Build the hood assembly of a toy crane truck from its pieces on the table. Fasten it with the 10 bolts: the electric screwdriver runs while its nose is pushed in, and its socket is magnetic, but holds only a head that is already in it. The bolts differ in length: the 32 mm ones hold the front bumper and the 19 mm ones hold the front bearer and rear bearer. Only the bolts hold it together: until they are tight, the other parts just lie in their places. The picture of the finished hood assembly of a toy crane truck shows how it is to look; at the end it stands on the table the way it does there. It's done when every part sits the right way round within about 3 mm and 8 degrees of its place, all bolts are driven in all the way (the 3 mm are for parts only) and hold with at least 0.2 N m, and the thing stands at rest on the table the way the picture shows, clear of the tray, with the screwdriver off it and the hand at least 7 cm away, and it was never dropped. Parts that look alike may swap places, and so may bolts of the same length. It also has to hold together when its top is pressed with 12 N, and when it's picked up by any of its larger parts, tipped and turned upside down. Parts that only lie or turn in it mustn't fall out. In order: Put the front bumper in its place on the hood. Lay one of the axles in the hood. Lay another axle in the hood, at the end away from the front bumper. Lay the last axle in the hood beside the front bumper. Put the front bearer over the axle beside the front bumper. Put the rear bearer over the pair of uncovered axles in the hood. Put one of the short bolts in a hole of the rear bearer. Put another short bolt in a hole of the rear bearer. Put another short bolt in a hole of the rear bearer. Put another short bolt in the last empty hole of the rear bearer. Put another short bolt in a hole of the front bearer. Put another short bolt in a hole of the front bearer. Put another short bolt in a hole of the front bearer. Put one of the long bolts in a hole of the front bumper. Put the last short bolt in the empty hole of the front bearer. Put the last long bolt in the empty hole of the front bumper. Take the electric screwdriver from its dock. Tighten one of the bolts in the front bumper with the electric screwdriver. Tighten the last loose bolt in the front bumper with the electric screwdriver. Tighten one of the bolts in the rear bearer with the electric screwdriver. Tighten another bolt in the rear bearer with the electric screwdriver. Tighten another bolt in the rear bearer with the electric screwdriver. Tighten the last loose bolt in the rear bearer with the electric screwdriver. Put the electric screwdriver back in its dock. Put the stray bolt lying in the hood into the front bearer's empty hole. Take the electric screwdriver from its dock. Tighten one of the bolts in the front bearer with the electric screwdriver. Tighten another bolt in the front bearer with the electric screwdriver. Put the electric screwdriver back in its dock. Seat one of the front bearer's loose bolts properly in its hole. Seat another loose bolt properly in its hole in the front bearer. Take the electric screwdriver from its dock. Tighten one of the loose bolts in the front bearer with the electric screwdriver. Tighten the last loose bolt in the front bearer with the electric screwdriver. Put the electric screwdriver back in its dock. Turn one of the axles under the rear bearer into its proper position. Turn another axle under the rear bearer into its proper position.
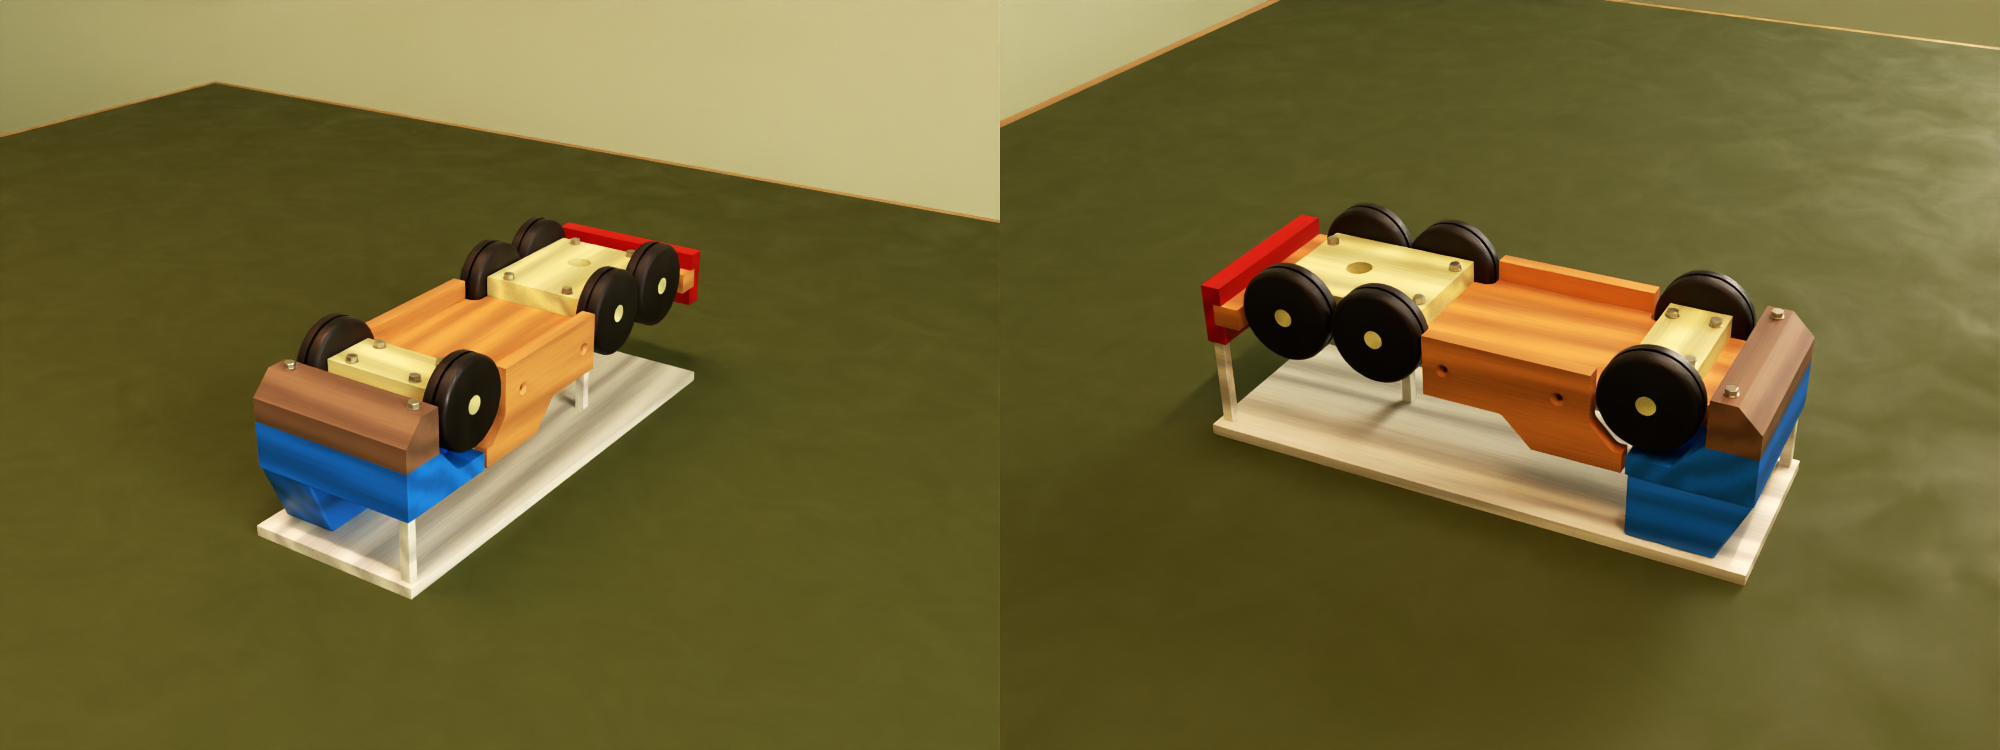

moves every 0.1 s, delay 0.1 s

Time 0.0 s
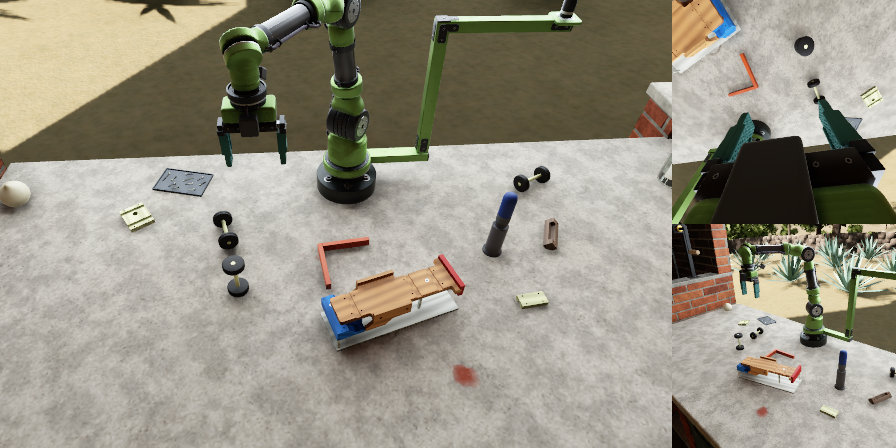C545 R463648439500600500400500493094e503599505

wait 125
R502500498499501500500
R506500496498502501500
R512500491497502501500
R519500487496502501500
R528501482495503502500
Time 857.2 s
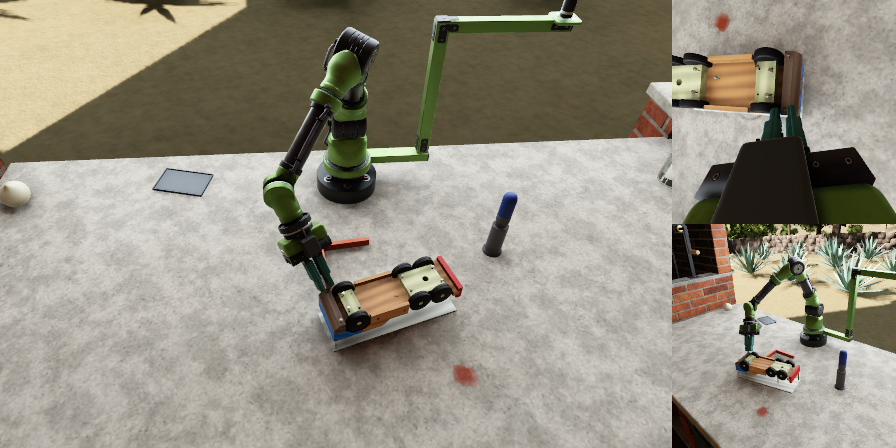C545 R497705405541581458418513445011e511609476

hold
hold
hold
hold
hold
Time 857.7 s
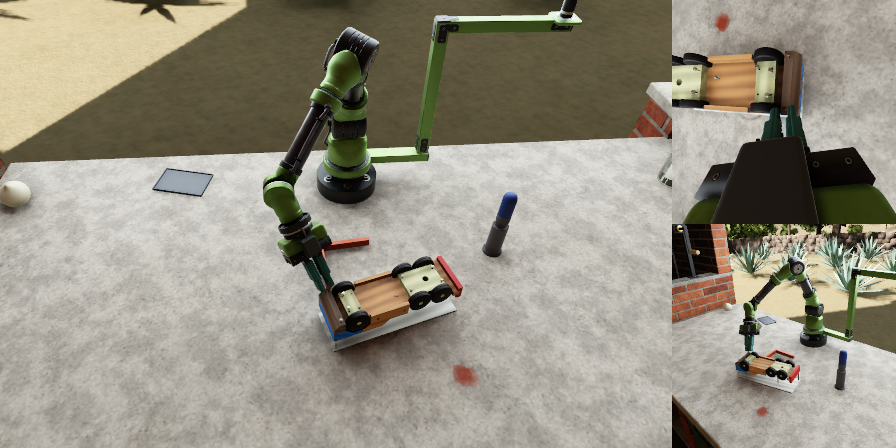C545 R497705405541581458418513445011e511609476

hold
hold
hold
hold
hold
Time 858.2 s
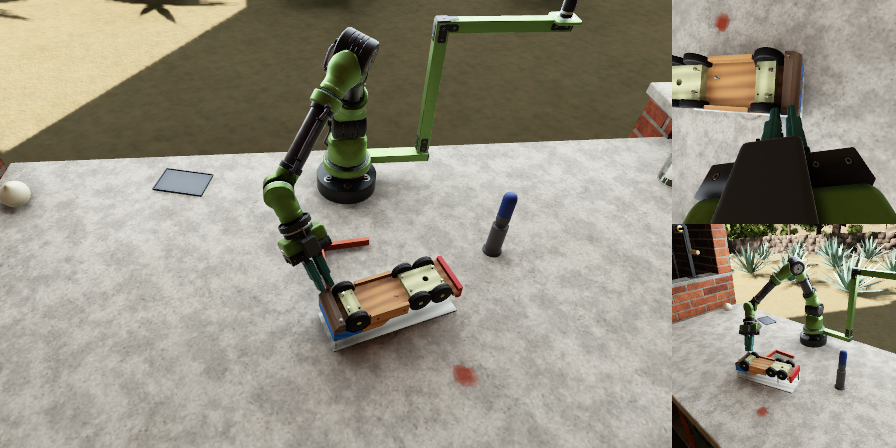C545 R497705405541581458418513445011e511609476

hold
hold
hold
hold
hold
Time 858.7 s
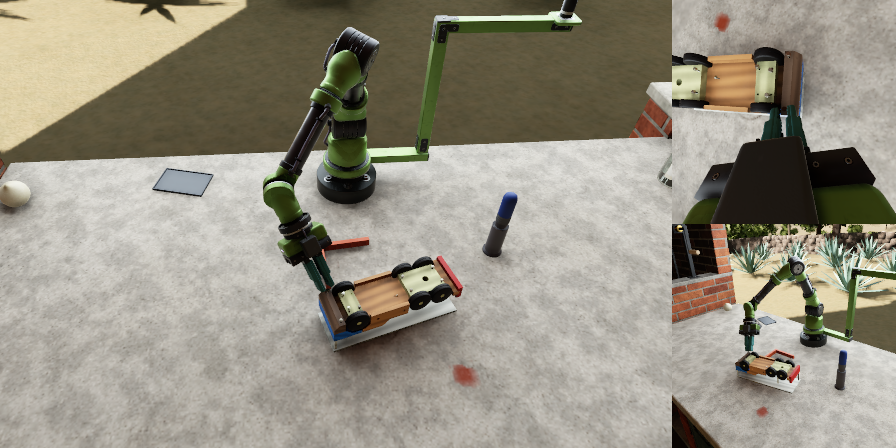C545 R497705405541581458418513445011e511609476

hold
hold
hold
hold
hold
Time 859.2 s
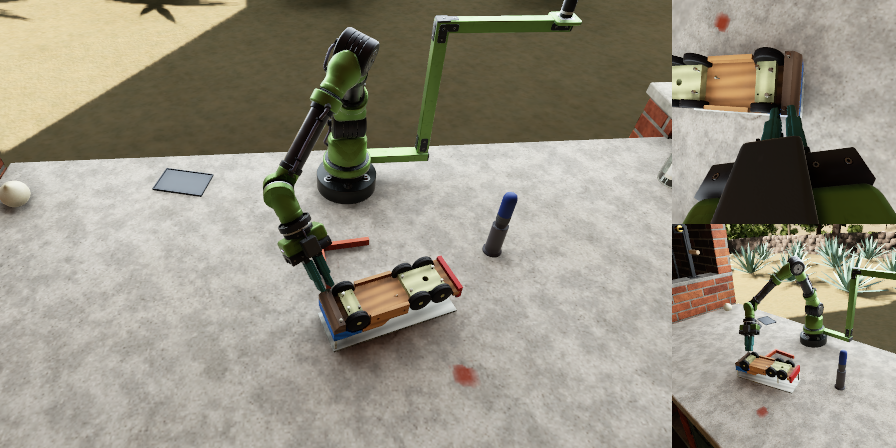C545 R497705405541581458418513445011e511609476

hold
hold
hold
hold
hold
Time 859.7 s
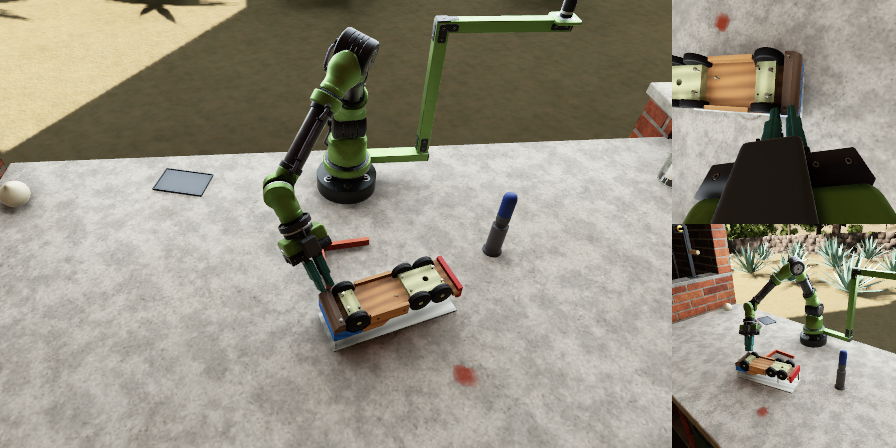C545 R497705405541581458418513445011e511609476

hold
hold
hold
hold
hold
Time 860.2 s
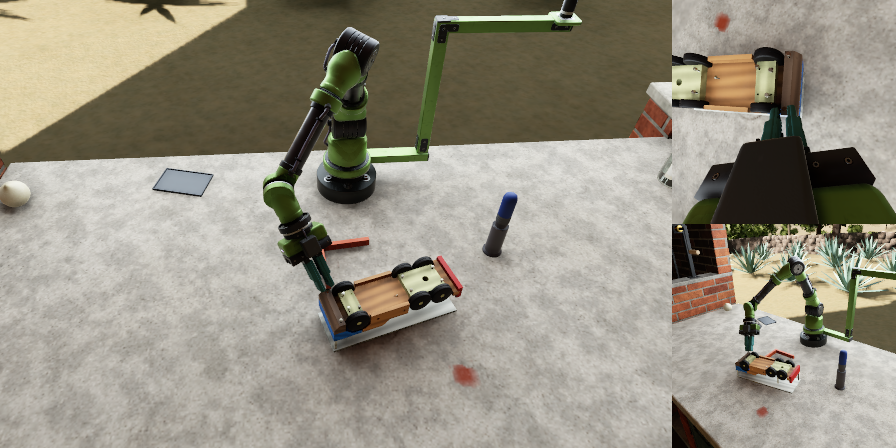C545 R497705405541581458418513445011e511609476

hold
hold
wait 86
R500499500
R499496501
R499492502
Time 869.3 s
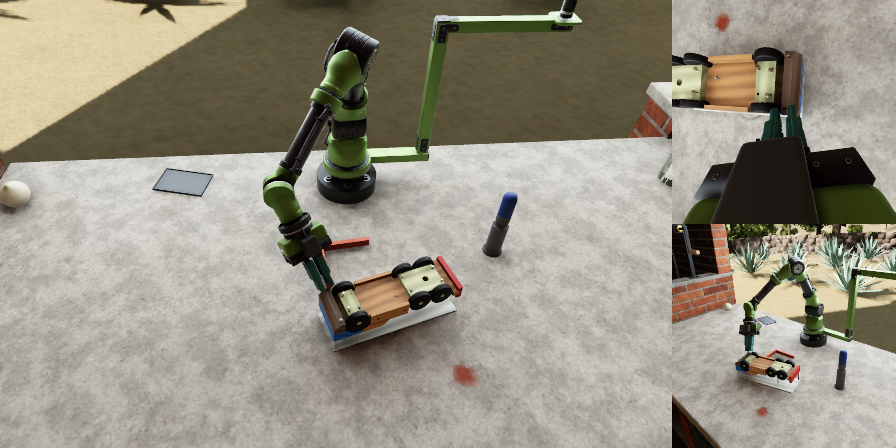C545 R497705405541581458418512445011e511609477

R499486502500501500500
R503484500500502501505
R515486493500503502500
R527490488500505502500
R536494484500506503500
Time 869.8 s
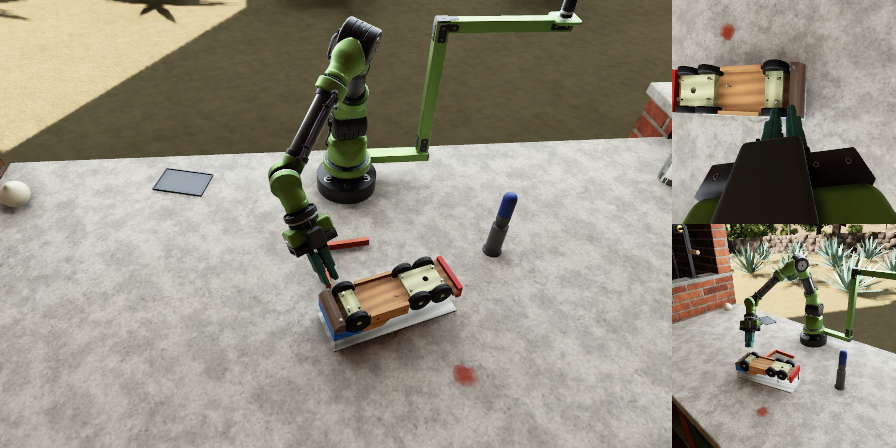C545 R501698404538582456416511447016e513606482

R541497483499506503500
R543498483499506503500
R544500484499506502500e523503502
R545502484499505502500
R544503485499505503500
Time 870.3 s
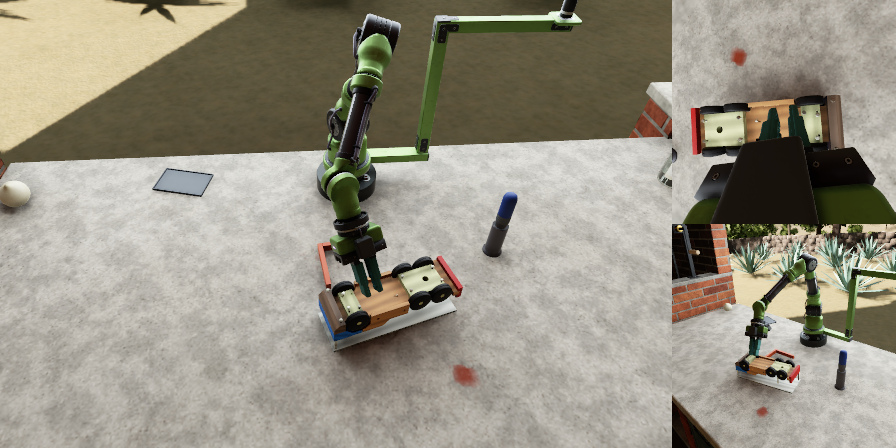C545 R523697395529583452410506457016e523606485

R541505487499506503500
R537507488499506502500
R529510491499505501500
R521511494499503501500
R513509497499502501500
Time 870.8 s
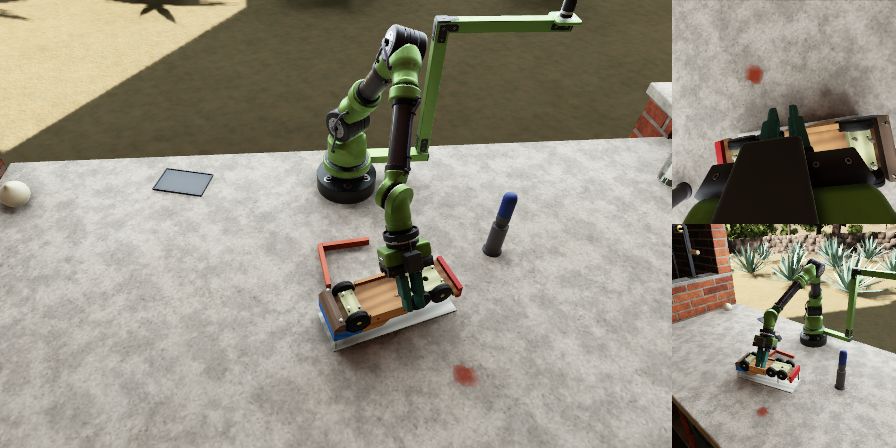C545 R543702388520583448406501466016e537611483

R507506498499502501500
hold
hold
hold
hold
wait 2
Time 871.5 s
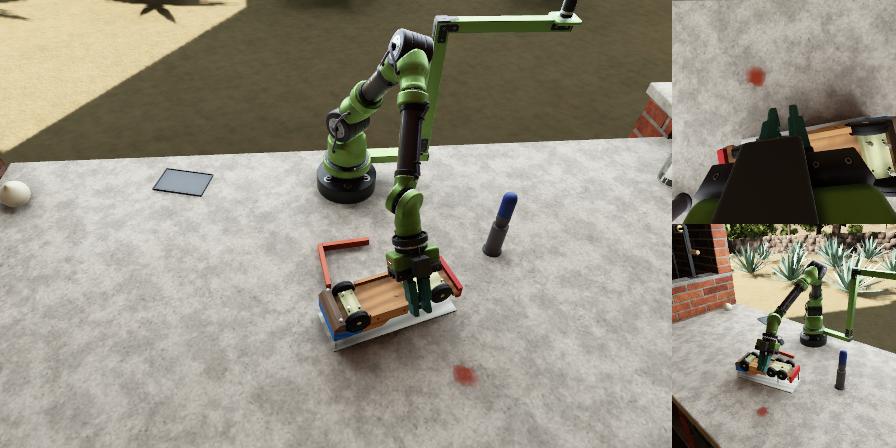C545 R545703388518583447405500468016e539612483

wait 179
R501496501500499500500
R502491502501499501500
R504482504502498502500
R507475507503496503500e508497515
R516471514505495505500e506494520
R525470521506493506540e498490522
